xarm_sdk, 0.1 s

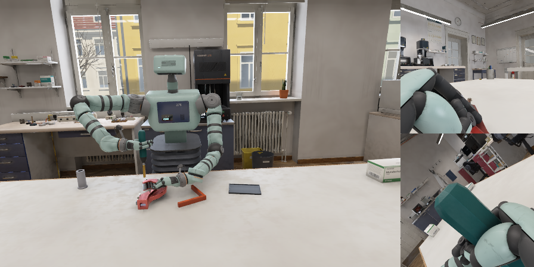R 414 -95 234, -50 86 -2, 86 50 -12, 0, tips 12 43 99, 17 32 101, 4 32 98. L 536 -86 52, -8 -86 -50, -79 36 -50, 0, tips 17 -37 68, 16 -33 101, 5 -37 62. Base. Camera 1517 77 515, -97 5 -22, 6 100 -3
right.set_servo_cartesian([414.2, -95.3, 233.7, -97.6, -83.2, 37.9])
right.set_gripper_position(0)
right.move_thumb(11.8, 43.4, 99.0)
right.move_index(16.7, 32.4, 101.2)
right.move_middle(3.9, 31.6, 97.9)
left.set_servo_cartesian([535.5, -85.5, 51.5, -134.7, -45.0, -150.2])
left.set_gripper_position(0)
left.move_thumb(17.4, -37.4, 67.6)
left.move_index(15.8, -33.0, 101.2)
left.move_middle(5.1, -36.6, 62.5)
base.move(0.0, 0.0, 0.0)

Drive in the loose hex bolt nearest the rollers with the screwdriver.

right.set_servo_cartesian([453.4, -94.2, 235.0, -99.2, -83.2, 39.3])
right.set_gripper_position(1)
right.move_thumb(15.2, 60.0, 90.5)
right.move_index(14.8, 18.1, 92.3)
right.move_middle(4.3, 33.9, 99.3)
left.set_servo_cartesian([536.0, -85.7, 49.7, -134.8, -45.0, -150.2])
left.move_thumb(17.3, -37.1, 67.9)
left.move_index(15.9, -30.6, 100.5)
left.move_middle(4.7, -36.6, 62.6)
base.move(0.0, -0.2, 0.0)
